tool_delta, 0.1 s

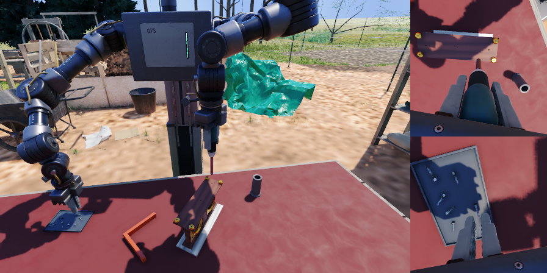R -524 618 562, -1 100 0, 5 0 100, 9. L 14 334 564, 0 100 0, 58 0 81, 35. Base. Camera 665, -1 48 88, 100 2 0

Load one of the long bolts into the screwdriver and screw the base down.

R501499505500500500501 L500500499500500500490 B500500500
